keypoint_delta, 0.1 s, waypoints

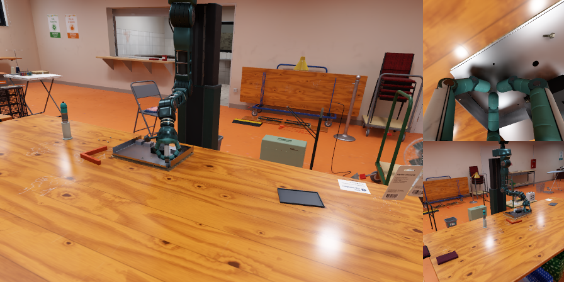R -172 482 1064, 0 100 0, -11 0 99, 14, tips 0 -15 136, 13 7 136, -13 7 136. Base. Camera 494, 2 34 94, 100 -5 0

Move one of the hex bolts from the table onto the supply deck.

R499486499500500496498500505t500500500i501500501m499501501 B500500500
